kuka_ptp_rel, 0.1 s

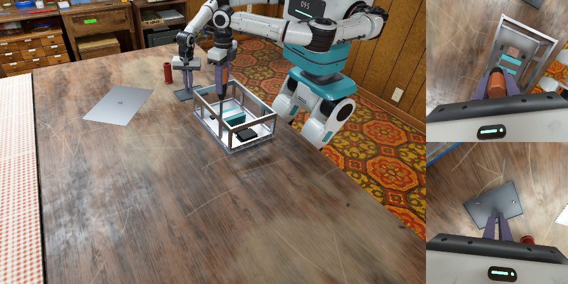R joints 83 31 -104 64 -89 75 -24, 561 -263 776, -4 -6 -100, 85 -53 0, 9. L joints 94 14 -88 63 -87 95 -9, 566 85 960, 0 0 -100, -85 -53 0, 34. Torso joints 342. Base. Camera 1041 936 1522, -35 -68 -65, -89 46 0

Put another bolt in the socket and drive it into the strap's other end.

R: GRIP(8.2)
L: GRIP(23.8)
